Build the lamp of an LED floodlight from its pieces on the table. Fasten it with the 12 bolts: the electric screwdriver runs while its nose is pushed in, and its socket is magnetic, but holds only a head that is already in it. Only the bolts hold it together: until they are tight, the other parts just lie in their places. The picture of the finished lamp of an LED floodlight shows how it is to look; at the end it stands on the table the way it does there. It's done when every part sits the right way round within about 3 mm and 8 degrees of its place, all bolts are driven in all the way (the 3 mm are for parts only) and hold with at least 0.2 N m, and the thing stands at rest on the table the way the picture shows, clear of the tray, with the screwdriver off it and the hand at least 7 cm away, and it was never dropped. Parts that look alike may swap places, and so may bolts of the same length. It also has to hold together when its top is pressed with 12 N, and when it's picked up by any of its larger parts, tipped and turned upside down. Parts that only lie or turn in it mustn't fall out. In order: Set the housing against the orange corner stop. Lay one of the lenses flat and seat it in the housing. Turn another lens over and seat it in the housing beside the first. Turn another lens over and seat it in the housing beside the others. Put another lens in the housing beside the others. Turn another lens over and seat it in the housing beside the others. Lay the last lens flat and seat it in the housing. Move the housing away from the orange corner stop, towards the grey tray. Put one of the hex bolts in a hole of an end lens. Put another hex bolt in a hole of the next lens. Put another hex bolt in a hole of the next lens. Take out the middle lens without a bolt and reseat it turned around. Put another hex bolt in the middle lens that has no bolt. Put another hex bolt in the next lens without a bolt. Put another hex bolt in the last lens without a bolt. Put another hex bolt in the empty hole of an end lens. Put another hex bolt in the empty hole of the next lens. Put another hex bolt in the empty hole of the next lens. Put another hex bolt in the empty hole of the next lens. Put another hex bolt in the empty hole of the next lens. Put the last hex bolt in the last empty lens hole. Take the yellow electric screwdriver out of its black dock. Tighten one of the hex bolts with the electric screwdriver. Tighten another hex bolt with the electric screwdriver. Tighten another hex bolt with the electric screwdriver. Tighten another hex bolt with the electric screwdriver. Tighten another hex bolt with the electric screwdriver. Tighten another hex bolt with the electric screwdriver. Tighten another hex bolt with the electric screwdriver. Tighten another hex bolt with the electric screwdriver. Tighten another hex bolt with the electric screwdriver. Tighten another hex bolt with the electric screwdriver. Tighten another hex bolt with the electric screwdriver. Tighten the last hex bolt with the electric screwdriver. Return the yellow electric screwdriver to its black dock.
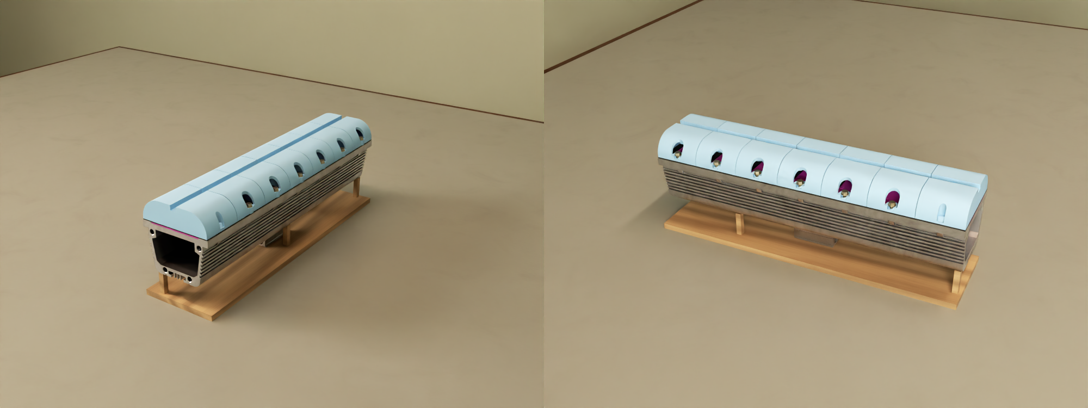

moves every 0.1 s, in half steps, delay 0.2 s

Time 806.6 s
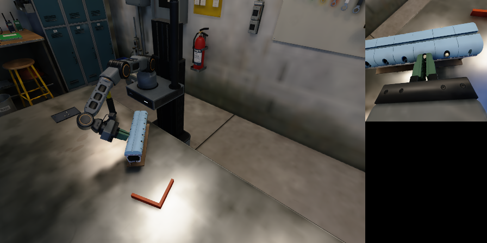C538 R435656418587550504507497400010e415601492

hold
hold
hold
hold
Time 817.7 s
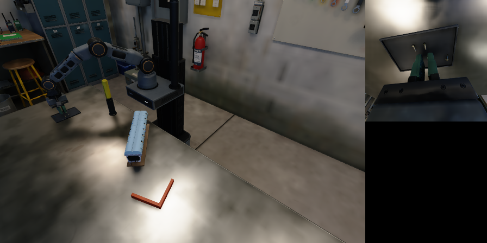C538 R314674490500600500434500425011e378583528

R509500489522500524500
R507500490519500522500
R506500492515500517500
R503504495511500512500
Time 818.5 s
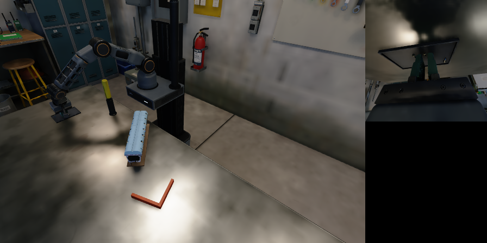C538 R317675487474594523434500425011e384582521

hold
hold
R500500500500500500489
hold
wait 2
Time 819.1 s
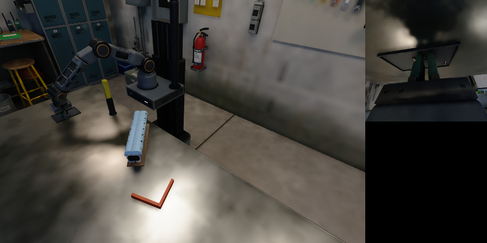C538 R317676487474594523434500425011e384583521

hold
hold
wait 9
R502494501
R504484498498498499500
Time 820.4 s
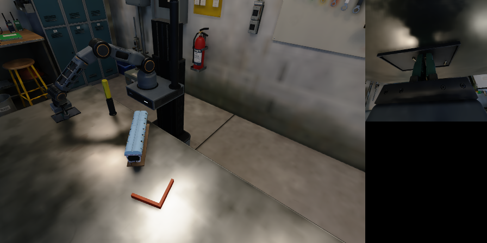C538 R317676487474594523434500425006e384583521

R518480491494496494500
R543480478491492489500
R568482466485488483500
R584482460482484476500
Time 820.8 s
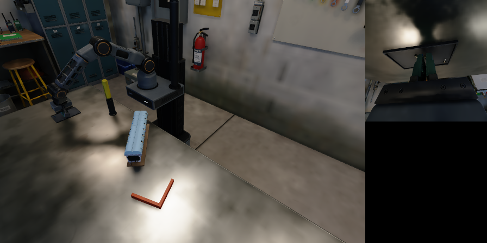C538 R322673484477595519437500423006e387578521

R591482457482482473500
R590482454482482473500
R591482453483482472500
R593482454483482472500
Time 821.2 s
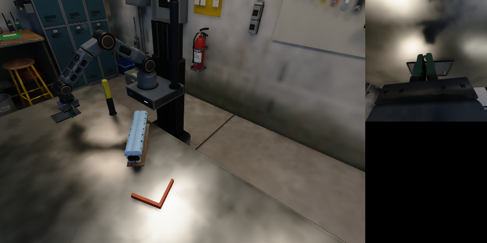C538 R341669475493600504447499415006e394570522

R591480457484482470500
R591480457484482470500
R592480456487482470500
R590482454487482470500
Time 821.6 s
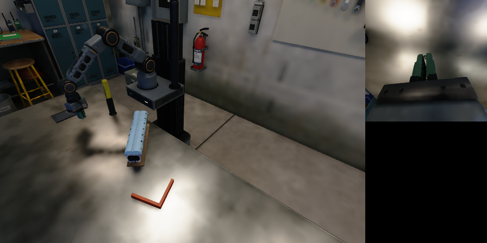C538 R361665465515599492459499409006e399567522

R591482453488482468500
R591482453489482469500
R591482453489482469500
R592482455491482467500
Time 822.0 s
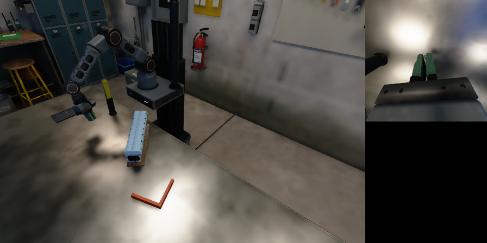C538 R381661455538592488472499404006e403567518

R593480454492482466500
R591480453493482467500
R591482453495482468500
R592482456495482468500
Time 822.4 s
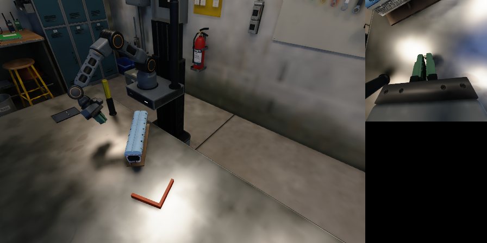C538 R401656445560579489485498401006e406570512

R591482457495482468500
R594480457496480466500
R587484459499482468500
R574490465501486474500
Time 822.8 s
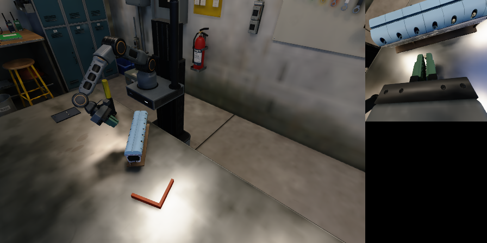C538 R422652436578562497499497400006e411578504

R555500474499490480500
R532512488
R515514496
hold
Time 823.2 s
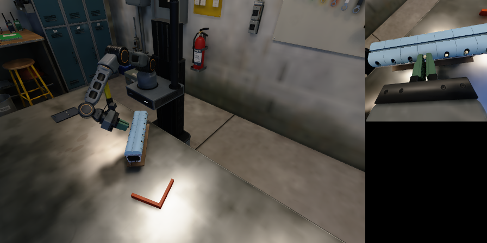C538 R434652430586551504506497400006e414585498

R500502500
hold
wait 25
R501504498
R499510497
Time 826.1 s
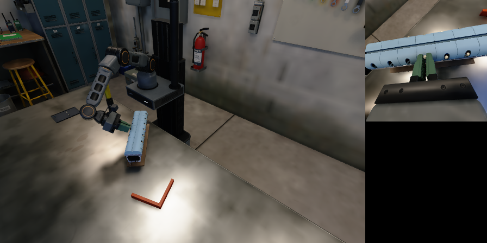C538 R435653430586551504506496400006e415586498

R499510497
R500508500
R500506500
R500506500
